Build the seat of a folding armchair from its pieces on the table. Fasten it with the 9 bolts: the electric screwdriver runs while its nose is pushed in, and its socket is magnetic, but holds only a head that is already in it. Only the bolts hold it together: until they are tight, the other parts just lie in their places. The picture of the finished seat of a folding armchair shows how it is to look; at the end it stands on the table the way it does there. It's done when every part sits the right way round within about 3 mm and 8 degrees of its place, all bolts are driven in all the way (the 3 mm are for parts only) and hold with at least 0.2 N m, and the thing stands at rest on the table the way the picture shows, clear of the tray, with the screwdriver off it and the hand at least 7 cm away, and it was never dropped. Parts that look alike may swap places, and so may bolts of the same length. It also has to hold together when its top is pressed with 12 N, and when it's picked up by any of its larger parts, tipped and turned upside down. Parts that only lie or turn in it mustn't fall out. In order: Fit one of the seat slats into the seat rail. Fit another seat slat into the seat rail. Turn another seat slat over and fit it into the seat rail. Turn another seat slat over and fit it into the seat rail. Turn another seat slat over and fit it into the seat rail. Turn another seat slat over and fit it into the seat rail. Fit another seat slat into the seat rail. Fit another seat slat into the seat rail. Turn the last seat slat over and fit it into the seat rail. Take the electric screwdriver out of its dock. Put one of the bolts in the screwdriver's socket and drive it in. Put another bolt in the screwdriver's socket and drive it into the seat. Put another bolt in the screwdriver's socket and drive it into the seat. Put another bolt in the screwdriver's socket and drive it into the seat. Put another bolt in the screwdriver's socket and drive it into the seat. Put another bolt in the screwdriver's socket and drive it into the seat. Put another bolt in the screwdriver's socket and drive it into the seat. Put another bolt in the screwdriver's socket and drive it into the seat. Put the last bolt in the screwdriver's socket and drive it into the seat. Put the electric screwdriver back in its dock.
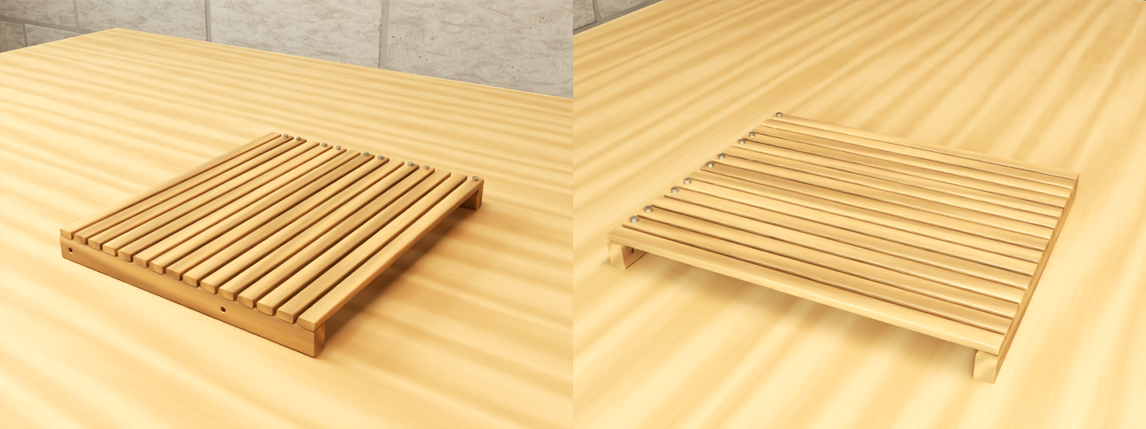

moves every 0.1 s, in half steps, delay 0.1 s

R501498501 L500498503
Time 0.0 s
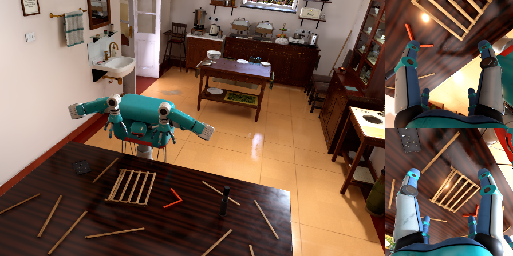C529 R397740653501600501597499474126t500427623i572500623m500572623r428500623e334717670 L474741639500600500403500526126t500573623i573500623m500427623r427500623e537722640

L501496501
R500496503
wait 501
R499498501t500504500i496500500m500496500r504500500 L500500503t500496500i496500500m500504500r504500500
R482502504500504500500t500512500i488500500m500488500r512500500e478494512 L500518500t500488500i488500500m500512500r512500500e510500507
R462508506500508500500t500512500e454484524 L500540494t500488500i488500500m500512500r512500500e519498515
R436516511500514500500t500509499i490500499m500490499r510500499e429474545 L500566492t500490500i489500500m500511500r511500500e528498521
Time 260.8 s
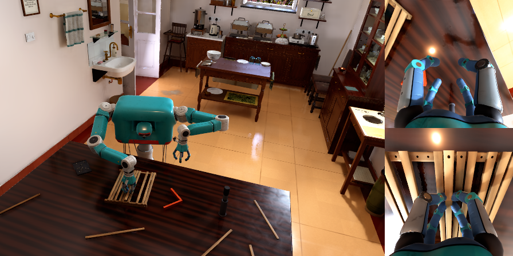C529 R426816601499600494435504576012t500487622i513500621m500512622r487500621e367762646 L504784652499600500512500599050t500532623i532500623m500468623r469500623e568729687

Rr503500499
R501496501
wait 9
Rm500496498
hold
hold
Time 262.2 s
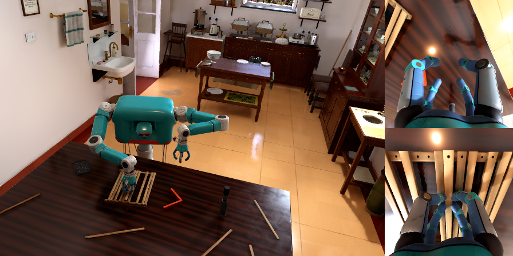C529 R426816601499600494435504576012t500487622i513500621m500512622r487500622e367762646 L504784652499600500512500599050t500532623i532500623m500468623r469500623e568729687

hold
hold
hold
hold
hold
hold
hold
R500496503
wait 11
Rt500501500
Rr502500499
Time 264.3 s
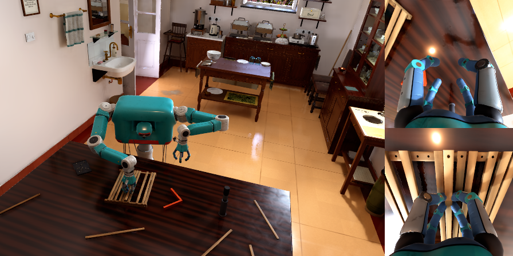C529 R426816601499600494435504576012t500487622i513500621m500512621r487500622e367762646 L504784652499600500512500599050t500532623i532500623m500468623r469500623e568729687

hold
Rt500502499
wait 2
R499496501r503499499
R496496501r503499499
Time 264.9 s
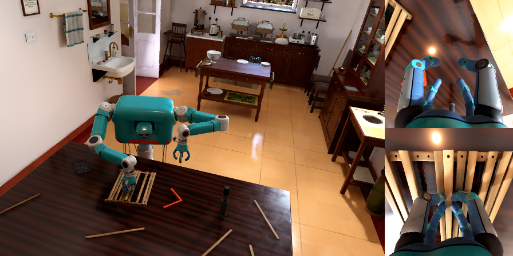C529 R426816601499600494435504576012t500487622i513500621m500512621r487500622e367762646 L504784652499600500512500599050t500532623i532500623m500468623r469500623e568729687

Rt500501499i499500499m500498499r501500499
R497496503t500499500i500500501m500499500r500500499
Rt500498500i502500500m500502500r499500500
Rt500497500i503500500m500503500r497500500
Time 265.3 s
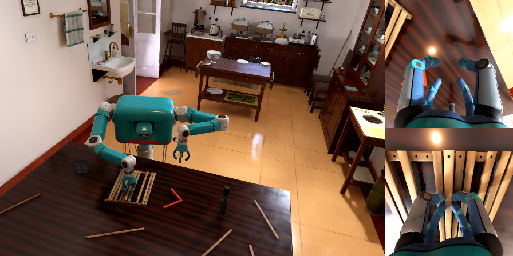C529 R425816601499600494435504576012t500486622i513500621m500512621r487500622e366762646 L504784652499600500512500599050t500532623i532500623m500468623r469500623e568729687

Rt500496500i504500500m500504500r496500500
hold
Ri501500500
Rt500498501i502500501m500503501r498500501
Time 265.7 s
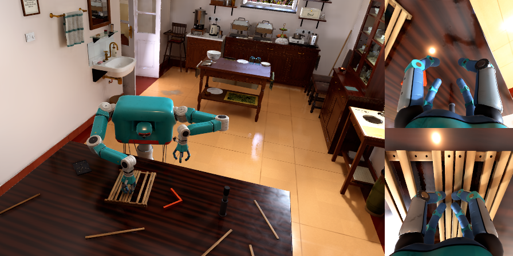C529 R425816601499600494435504576020t500482622i516500622m500516622r483500622e366762646 L504784652499600500512500599050t500532623i532500623m500468623r469500623e568729687

Rt500495501i506500501m500506501r495500501
R500492503m500506501r495500501
R500482503503500500500i505500501m500505501r496500501
R500466500510500499500
R501456499516500499500t500499500
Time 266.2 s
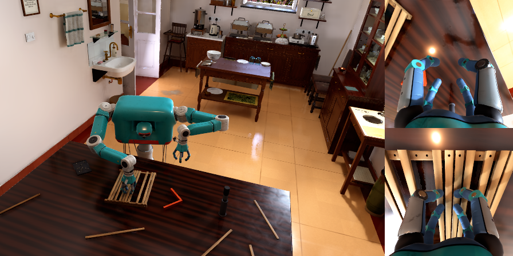C529 R425815601499600495435503576032t500477623i522500623m500522623r478500623e366762646 L504784652499600500512500599050t500532623i532500623m500468623r469500623e568729687

R501456501516500499500r499500500
R501466501513500499500
R499482501
hold
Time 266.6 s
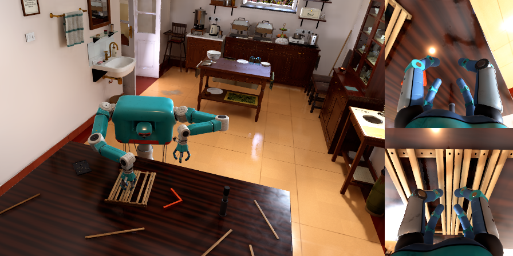C529 R425807601500600505435496576034t500476623i523500623m500523623r477500623e370757645 L504784652499600500512500599050t500532623i532500623m500468623r469500623e568729687

hold
hold
R501496501
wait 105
R494496503500504500500t500494500i506500500m500506500r494500500
R477496508499514501500t500492500i509500500m500509500r492500500
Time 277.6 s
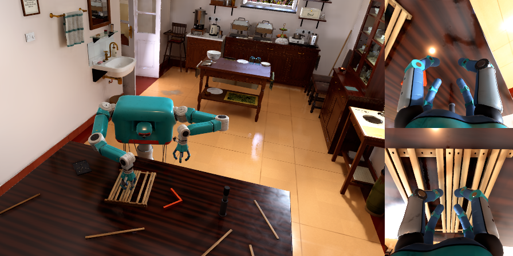C529 R425806601500600507435495576034t500476623i523500623m500523623r476500623e370756644 L504784652499600500512500599050t500532623i532500623m500468623r469500623e568729687

R454496513499528501500
R430494516499546501500
R413492522500558503500
R407492524498562504500e405512516
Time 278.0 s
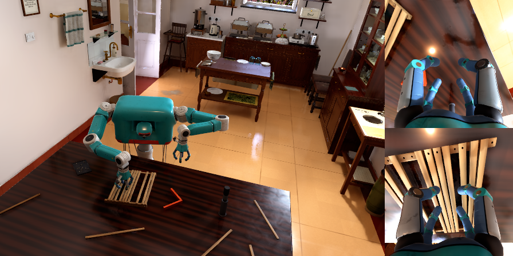C529 R416806603500600506452495588049t500469623i531500623m500531623r469500623e360759645 L504784652499600500512500599050t500532623i532500623m500468623r469500623e568729687

R406492526498562504500
R406490526500564503500e406490523
R405490524500566503500
R403490526500564503500
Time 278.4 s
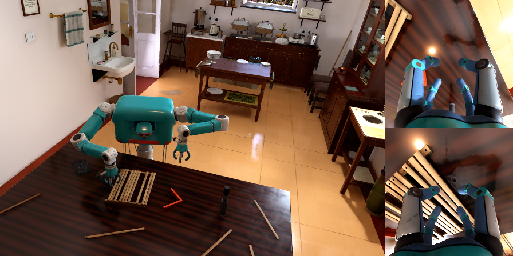C529 R396805608500600505497495600050t500468623i532500623m500532623r469500623e339760649 L504784652499600500512500599050t500532623i532500623m500468623r469500623e568729687

R403492528500564503500
R402490527498564504500
R402490524500564503500
R403492526500564503500
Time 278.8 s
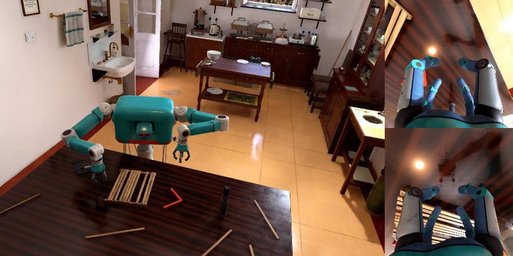C529 R377804613501600504539496592050t500468623i532500623m500532623r469500623e320760658 L504784652499600500512500599050t500532623i532500623m500468623r469500623e568729687

R403492528500564503500
R403492528500564503500
R402494527500564503500
R402496527500564503500
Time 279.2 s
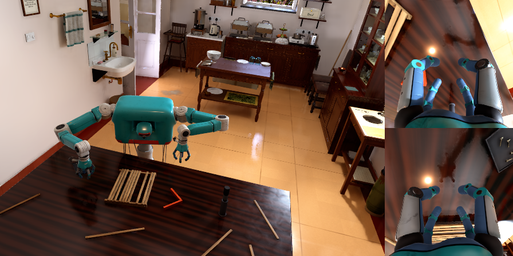C529 R353803619501600504581497558050t500468623i532500623m500532623r469500623e305758671 L504784652499600500512500599050t500532623i532500623m500468623r469500623e568729687

R400496525500564503500
R402494527499564501500
R403492528497564503500
R404494527500564503500
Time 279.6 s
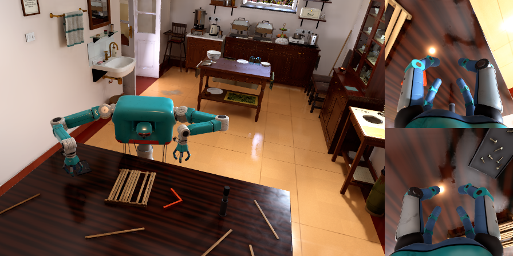C529 R334803623501600503598499519050t500468623i532500623m500532623r469500623e294753685 L504784652499600500512500599050t500532623i532500623m500468623r469500623e568729687

R406494526500564503500
R406494526499564501500
R404492527499564501500
R403492528499564501500
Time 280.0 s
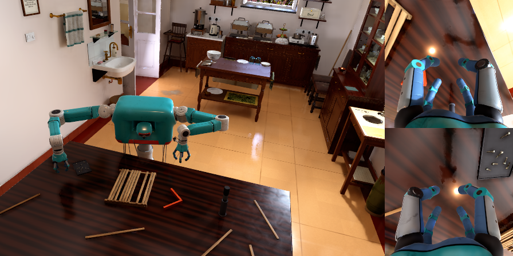C529 R311802629501600502594500465050t500468623i532500623m500532623r469500623e288745698 L504784652499600500512500599050t500532623i532500623m500468623r469500623e568729687

R402490527499562501500
R402490527499562501500
R400492525499564501500
R402492524499564501500
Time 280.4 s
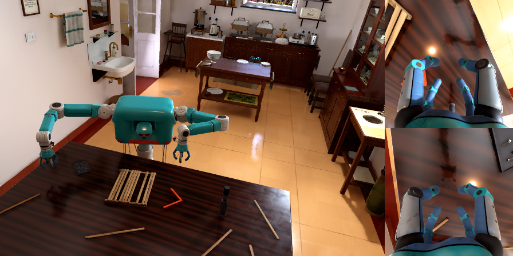C529 R289801635501600501566500425050t500468623i532500623m500532623r469500623e286736707 L504784652499600500512500599050t500532623i532500623m500468623r469500623e568729687

R403490523500564500500
R402490524500564500500
R403494526499564501500
R406496526500560503500
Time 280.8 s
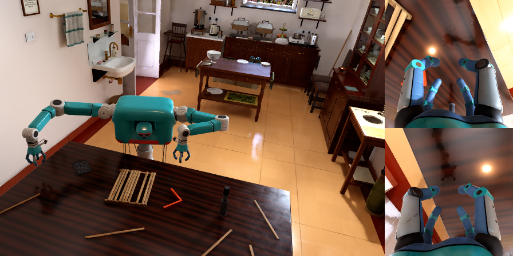C529 R268799640501600500523500403050t500468623i532500623m500532623r469500623e285734709 L504784652499600500512500599050t500532623i532500623m500468623r469500623e568729687

R415494520500554500500
R436494514500542500500
R460494510500528503500
R481494507500512503500
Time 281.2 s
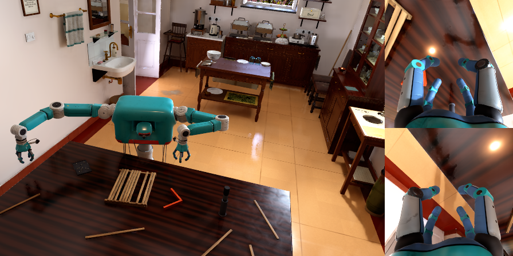C529 R250799644501600499484500401050t500468623i532500623m500532623r469500623e286738707 L504784652499600500512500599050t500532623i532500623m500468623r469500623e568729687

R496496504500502500500
hold
hold
R500496500
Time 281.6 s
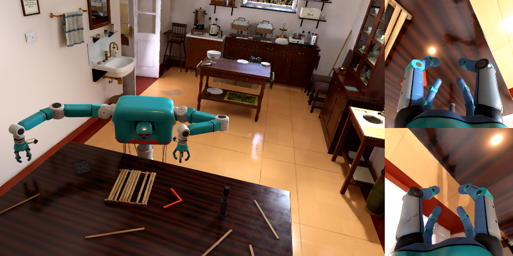C529 R247799644501600499478500402050t500468623i532500623m500532623r469500623e286738706 L504784652499600500512500599050t500532623i532500623m500468623r469500623e568729687

hold
hold
R503496494 L501496504 B501500507
R513496476500496500500 L511496512501496499500 B503500521
R528498446500492500500 L525498523501492499500 B504500540
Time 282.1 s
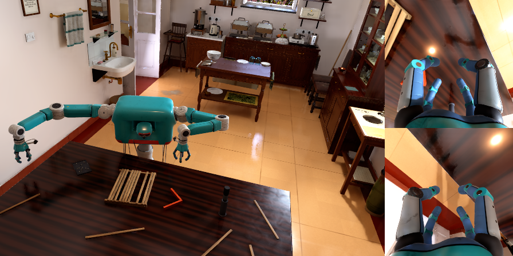C529 R248799641501600499480500402051t500468623i532500623m500532623r469500623e286739705 L505784653499600500510500599050t500532623i532500623m500468623r469500623e568729687

R545498422500488500500 L537498534500488500500 B506501556
R553496419500486500500 L537498536499486501500 B507502564
R548496438501490501500 L529498531500490500500 B508503567
R532498470499494501500 L518496522500494500500 B508505562
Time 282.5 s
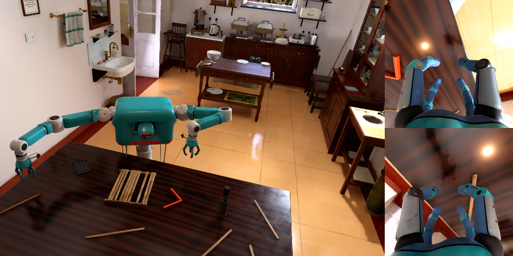C529 R277799596501600500505500400051t500468623i532500623m500532623r469500623e296744671 L522784671500600500485500599050t500532623i532500623m500468623r469500623e576726714

R507498502499500501500 L507496504500500500500 B506507551
R478496532500506500500 L496496487500506500500 B505509534
R450496558500510500500 L487496468500510500500 B503511516
R437498570500512500500e453458567 L483498456500514500500
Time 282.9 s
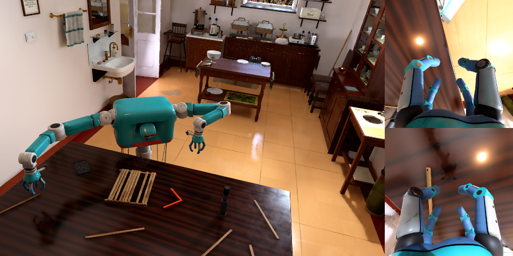C529 R297799575501600500517500401051t500468623i532500623m500532623r469500623e307745647 L531784681500600500473500596050t500532623i532500623m500468623r469500623e577726738

R442496566499512499500 L483496464499512499500
R463494543499508499500 L489496480499508499500
R485498519 L495500489
R494496505500502500500 L497496494
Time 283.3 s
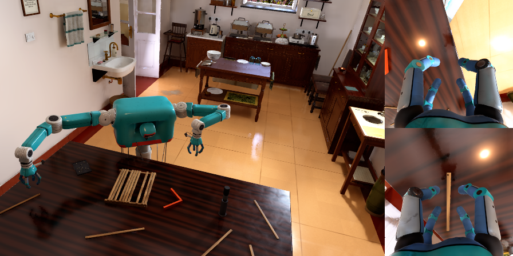C529 R286799587501600499510499400051t500468623i532500623m500532623r469500623e300737658 L527784674500600500481500598050t500532623i532500623m500468623r469500623e576728729

R496496504
R498496504 L499496501
hold
hold
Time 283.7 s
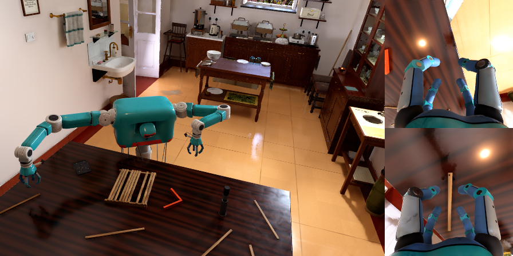C529 R285799587501600499509499400051t500468623i532500623m500532623r469500623e299736659 L527784673500600500481500598050t500532623i532500623m500468623r469500623e575728728

R499496501
R499498501 B500500500
hold
hold
